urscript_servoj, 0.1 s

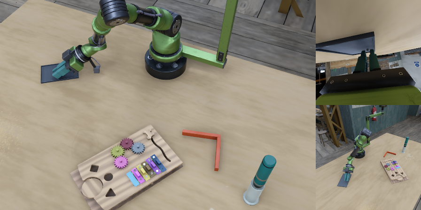R joints 9 50 -49 140 0 -63 61, 244 -361 23, 47 -66 -58, 82 57 0, 12. Camera 936 397 993, -57 -26 -78, -42 91 0
servoj([0.1656, 0.8665, -0.8587, 2.4358, -0.0023, -1.1018, 1.0686])
rq_move(222)

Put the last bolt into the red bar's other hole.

servoj([0.1689, 0.8709, -0.8561, 2.4315, -0.0014, -1.1030, 1.0705])
